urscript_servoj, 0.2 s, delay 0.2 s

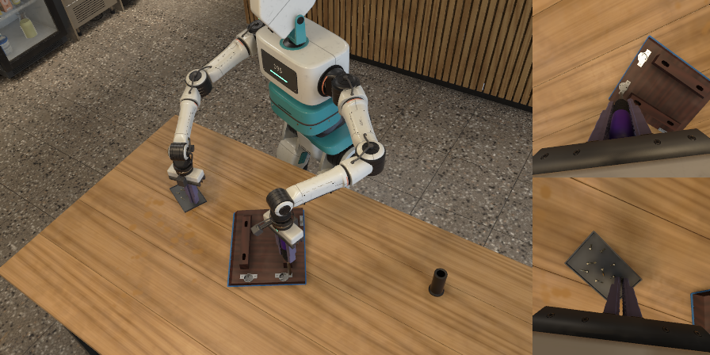R joints 78 2 -97 46 -94 76 -166, 572 -39 15, 0 0 -100, -52 85 0, 6. L joints 87 64 -87 76 -91 90 -165, 499 466 144, -1 0 -100, 5 -100 0, 31. Torso joints 348. Base. Camera 974 1223 1479, -34 -59 -74, -80 59 -10
servoj([1.3634, 0.0353, -1.7005, 0.8103, -1.6326, 1.3283, -2.8913]) # right
rq_move(243) # right
servoj([1.5148, 1.1142, -1.5193, 1.3293, -1.5928, 1.5745, -2.8748]) # left
rq_move(193) # left
set_torso([0.348])
set_base([0.000, 0.000, 0.0000])

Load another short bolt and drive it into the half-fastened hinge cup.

servoj([1.3733, 0.0404, -1.6980, 0.8237, -1.6299, 1.3374, -2.8844]) # right
rq_move(235) # right
servoj([1.5140, 1.1222, -1.5181, 1.3379, -1.5880, 1.5737, -2.8739]) # left
rq_move(208) # left
set_base([0.000, 0.000, 0.0002])
